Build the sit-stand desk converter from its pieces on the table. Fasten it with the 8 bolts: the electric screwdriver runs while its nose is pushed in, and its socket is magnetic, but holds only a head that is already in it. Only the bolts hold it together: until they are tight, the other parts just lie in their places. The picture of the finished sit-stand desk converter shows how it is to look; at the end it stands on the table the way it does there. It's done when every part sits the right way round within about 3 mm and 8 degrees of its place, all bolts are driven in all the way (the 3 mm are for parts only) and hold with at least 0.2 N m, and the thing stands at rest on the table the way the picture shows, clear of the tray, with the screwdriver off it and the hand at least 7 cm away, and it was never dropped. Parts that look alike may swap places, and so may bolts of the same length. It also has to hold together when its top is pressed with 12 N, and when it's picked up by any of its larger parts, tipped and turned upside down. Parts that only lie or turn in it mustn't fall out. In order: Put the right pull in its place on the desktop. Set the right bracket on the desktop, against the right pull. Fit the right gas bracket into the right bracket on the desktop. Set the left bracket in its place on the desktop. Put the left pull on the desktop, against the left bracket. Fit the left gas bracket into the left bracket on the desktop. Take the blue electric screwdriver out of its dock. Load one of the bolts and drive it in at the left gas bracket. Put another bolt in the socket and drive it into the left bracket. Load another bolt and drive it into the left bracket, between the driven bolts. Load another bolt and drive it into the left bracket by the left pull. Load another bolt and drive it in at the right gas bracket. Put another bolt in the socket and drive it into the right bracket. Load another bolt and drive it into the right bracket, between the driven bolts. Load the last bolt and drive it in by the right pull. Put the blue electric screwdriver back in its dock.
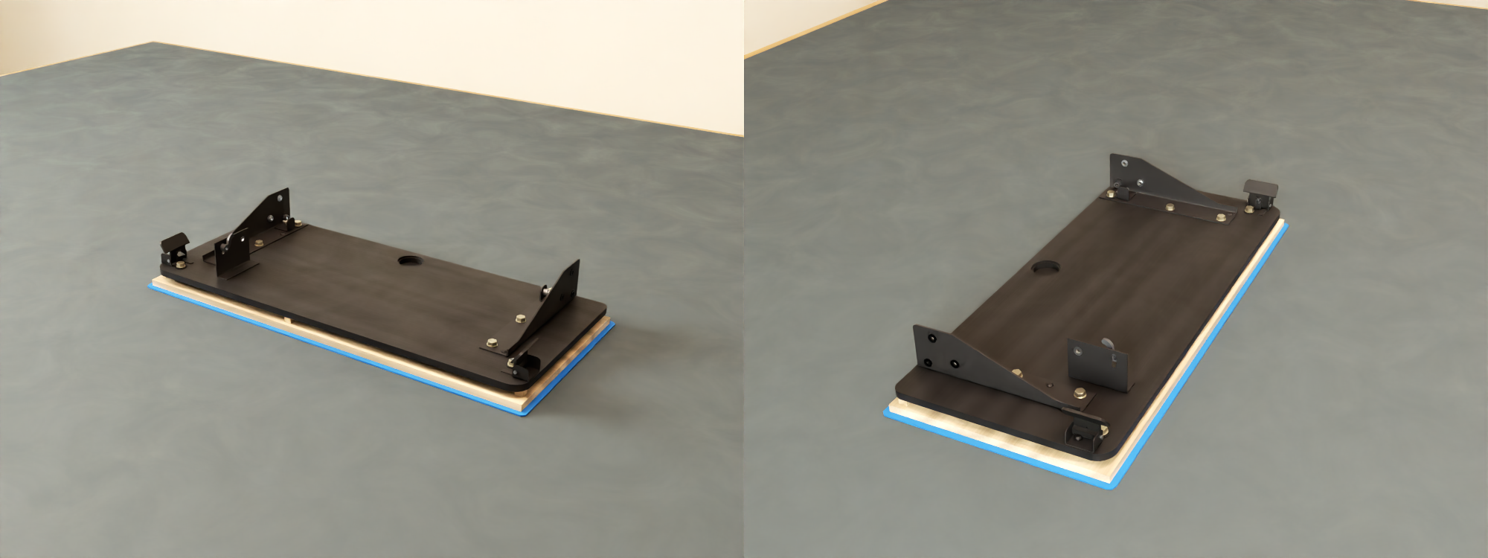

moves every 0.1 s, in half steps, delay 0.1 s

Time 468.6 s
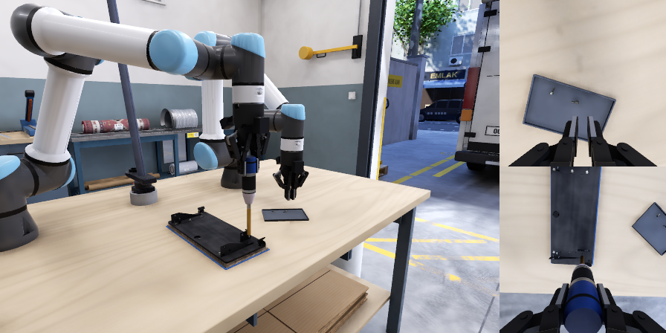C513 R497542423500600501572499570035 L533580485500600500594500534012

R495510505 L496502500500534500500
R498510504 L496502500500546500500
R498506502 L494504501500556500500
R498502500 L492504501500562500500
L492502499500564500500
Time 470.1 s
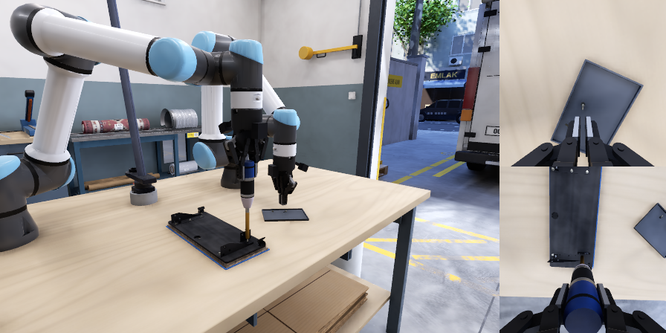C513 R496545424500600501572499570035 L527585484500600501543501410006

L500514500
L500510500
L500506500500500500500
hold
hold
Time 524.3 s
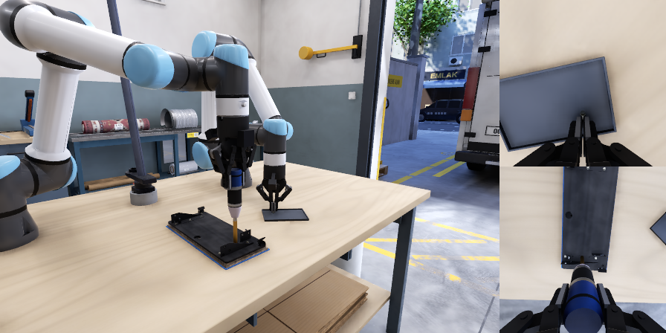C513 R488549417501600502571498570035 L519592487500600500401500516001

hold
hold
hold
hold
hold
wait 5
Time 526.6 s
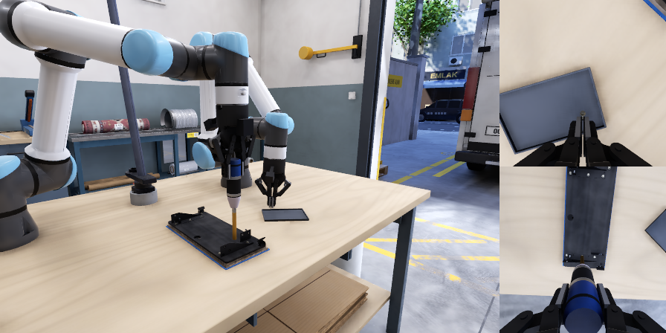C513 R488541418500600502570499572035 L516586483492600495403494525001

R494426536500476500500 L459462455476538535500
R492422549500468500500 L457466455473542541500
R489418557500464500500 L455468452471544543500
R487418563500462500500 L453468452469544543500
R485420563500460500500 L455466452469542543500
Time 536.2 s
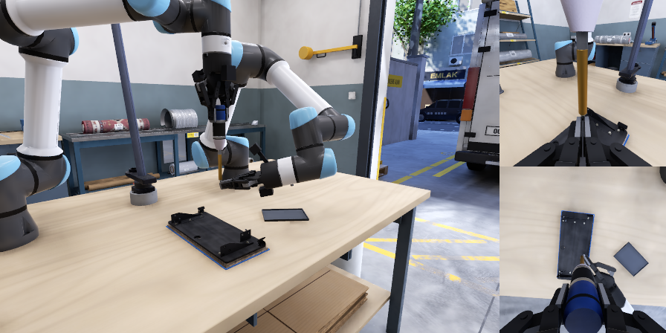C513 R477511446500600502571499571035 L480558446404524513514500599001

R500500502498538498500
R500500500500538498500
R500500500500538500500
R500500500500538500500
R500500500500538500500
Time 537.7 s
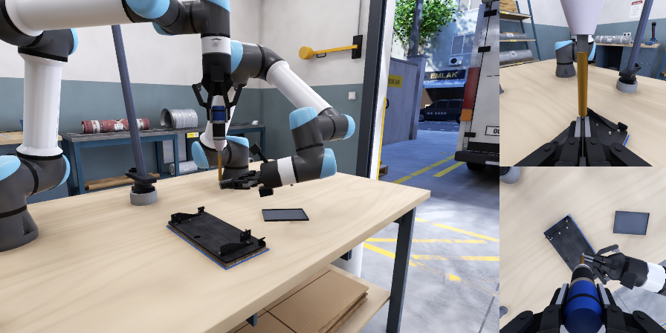C513 R477511447501600501599499511035 L480558446404524513513500599001

hold
hold
L500500500500502500514
L500500500500502500504
hold
hold
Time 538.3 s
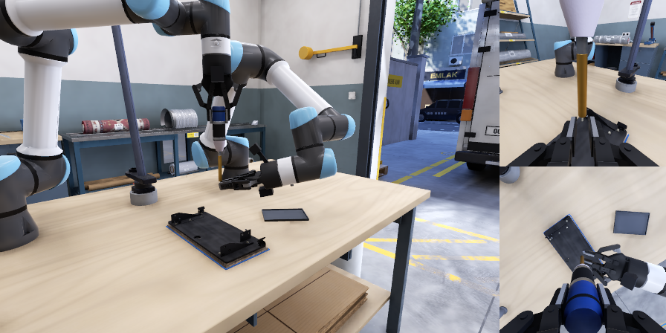C513 R477512447501600501599499511035 L480558446404524514514500599009

hold
R500494500
R500488500
R500480500 L502500500
R500474500 L508498501
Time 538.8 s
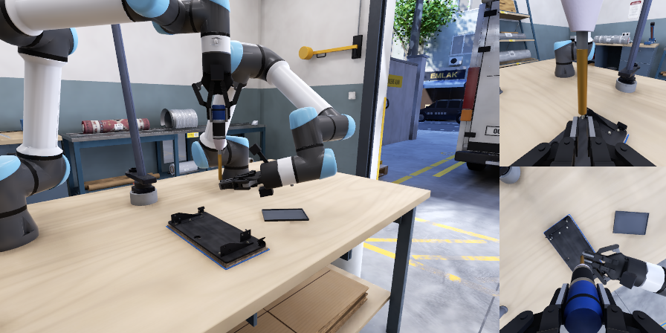C513 R477510447501600501599499511035 L480558446404524514514500599010

R500476500 L516496498
R498484498 L521494496
R500492498 L519496496
L512498499
R500498500
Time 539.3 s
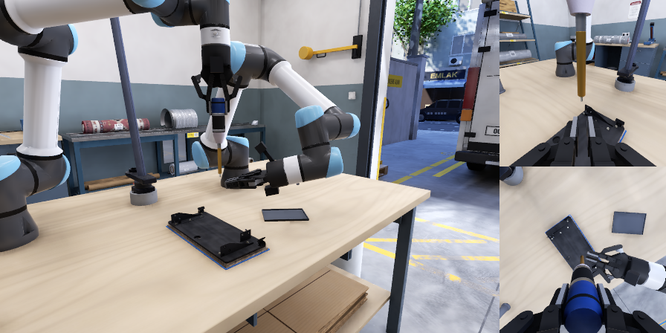C513 R477506446501600501599499511035 L484557446404524514514500599010

hold
hold
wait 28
L500500498500500500540
R502498498500498500500 L502498498
R506502497500496500500 L506496501
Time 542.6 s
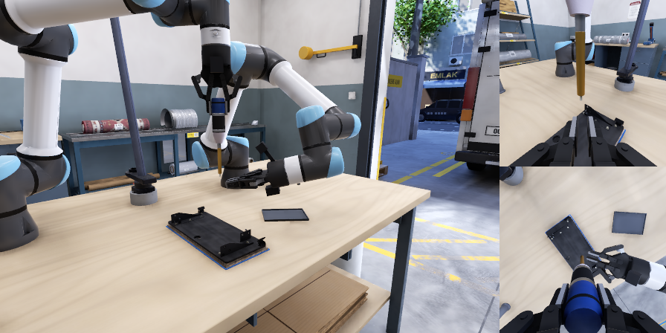C513 R476506446501600501599499511035 L485557446404524514514500599024

R515512490500492500500 L516490500
R524522483500486500500 L529482497
R534536470500476500500 L543472493
R543546459500470500500 L557462491
R552556450500464500500 L574452491
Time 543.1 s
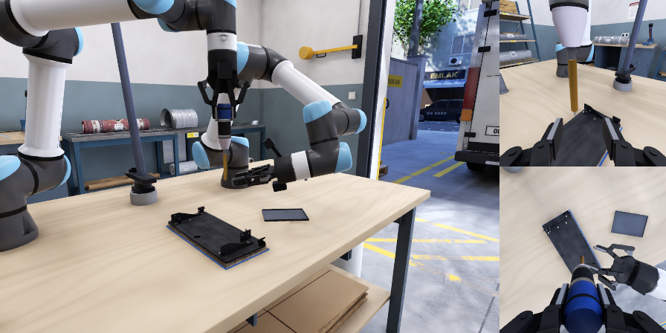C513 R482511442501600501597499523035 L491553445404525514514500599050

R559558447500460498500 L584446490
R563558447500458498500 L588444488
R560558451500460500500 L588444484
R551558458498466500500 L586442484
R540552466498472498500 L584440486
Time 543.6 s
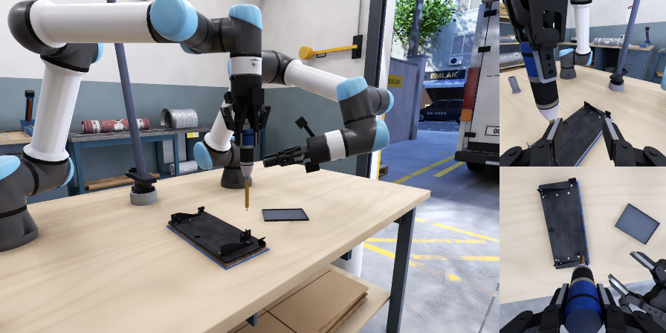C513 R497527429500600502582499557035 L513539442404525513514500599050

R531544475500480498500 L578446487
R522538482500488500500 L568456490
R511530489500494500500 L553468494
R502520496 L539478495
R500508500 L523488497
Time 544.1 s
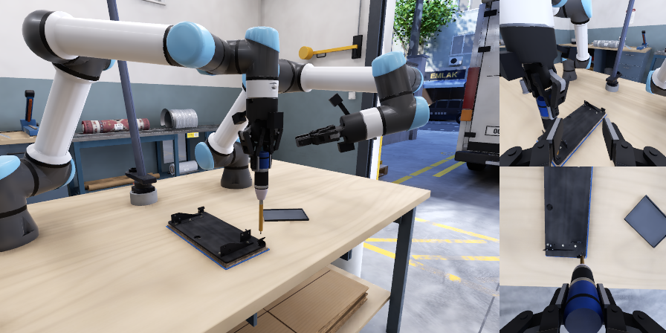C513 R505540422500600502572499570035 L532525439404526514514500599050

R502502500 L510494499
L504498500
R500498500
hold
hold
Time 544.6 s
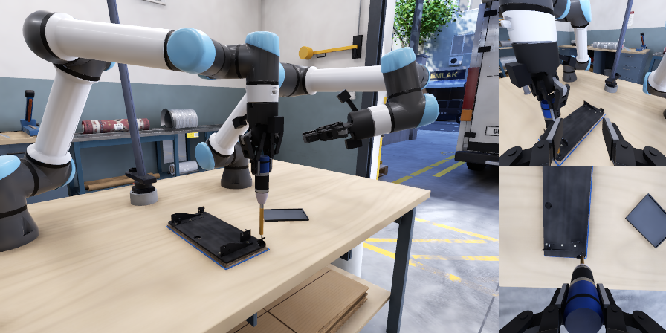C513 R505541422500600502572499570035 L536524438404524514514500599050

hold
hold
hold
hold
hold
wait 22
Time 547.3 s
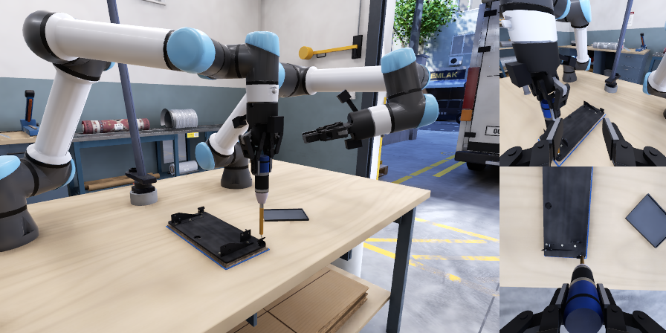C513 R505541422500600502572499570035 L536524438404524514514500599050

R500500502
R500502504
R498506504
R495510505
R495512505
R498510504
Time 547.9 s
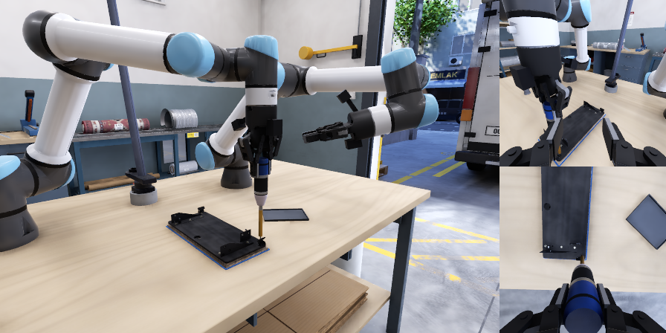C513 R505543423500600502572499570035 L536524438404524514514500599050

R498506500
R500502500
R500500500
hold
hold
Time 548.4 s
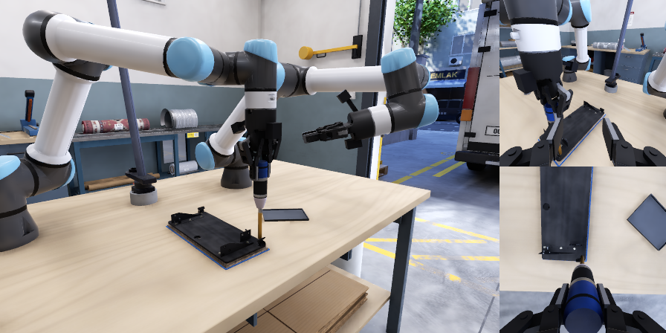C513 R504545423500600502572499570035 L536524438404524514514500599050

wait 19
R500498498
hold
hold
hold
hold
hold
hold
hold
R500500500
R500502500
R500504500
R500502500
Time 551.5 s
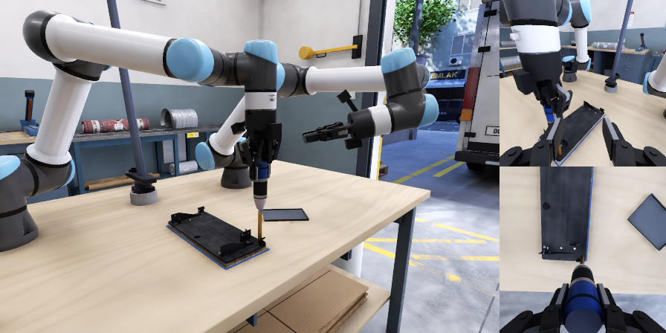C513 R504546423500600502572499570035 L536524438404524514514500599050

R500502500
R500502500
R500502500
R500502500
R500502500
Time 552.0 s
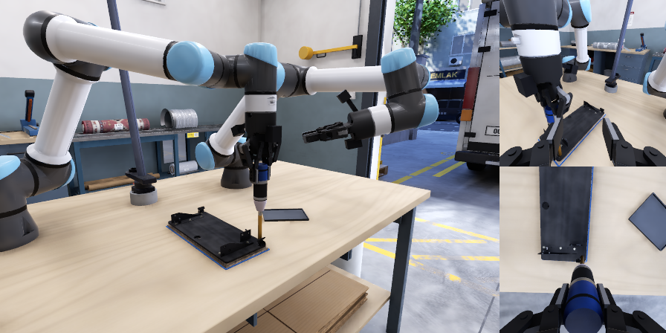C513 R504547423500600502572499570035 L536524438404524514514500599050

R500502500
hold
hold
hold
hold
hold
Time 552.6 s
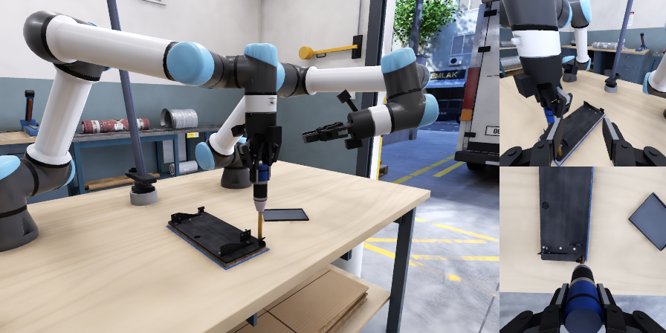C513 R504547423500600502572499570035 L536524438404524514514500599050

hold
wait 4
R500506500
hold
R500506500
R500506500
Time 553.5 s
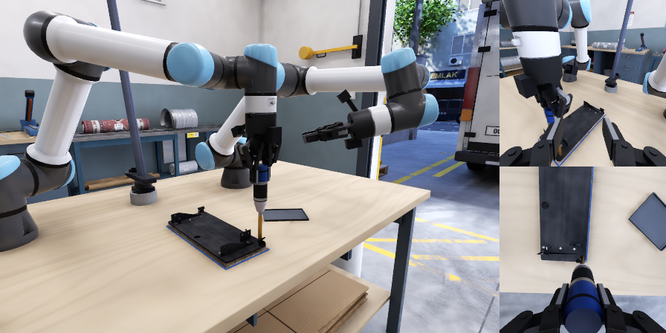C513 R504547423500600502572499570035 L536524438404524514514500599050

hold
R500506500
R500508500
hold
hold
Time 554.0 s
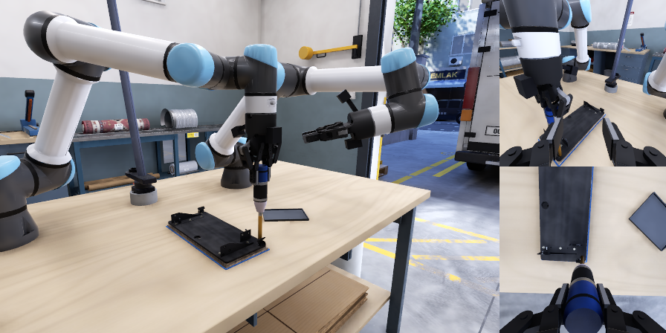C513 R504548423500600502572499570035 L536524438404524514514500599050

hold
hold
hold
hold
hold
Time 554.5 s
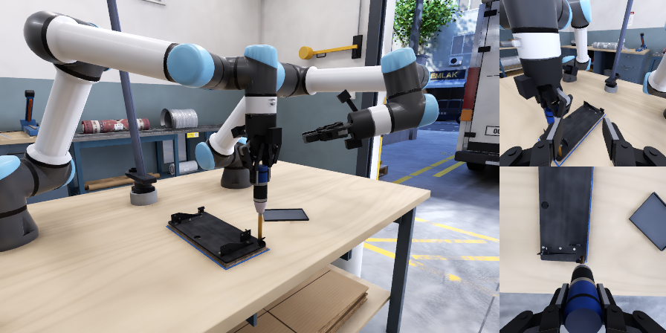C513 R504548423500600502572499570035 L536524438404524514514500599050

hold
R500506500
hold
R500508500
hold
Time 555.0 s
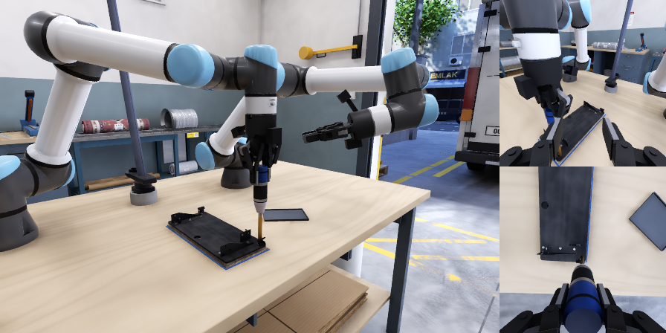C513 R504548423500600502572499570035 L536524438404524514514500599050

hold
hold
hold
R500508500
hold
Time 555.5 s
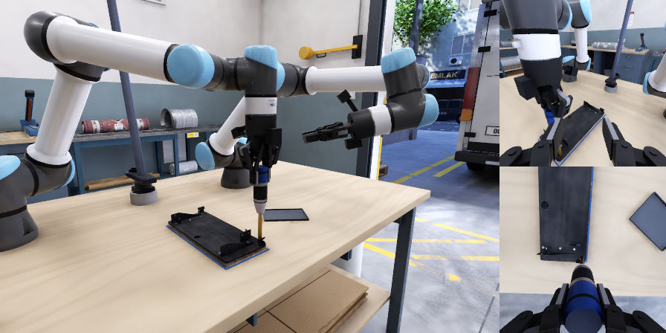C513 R504548423500600502572499570035 L536524438404524514514500599050

hold
hold
hold
R500508500
hold
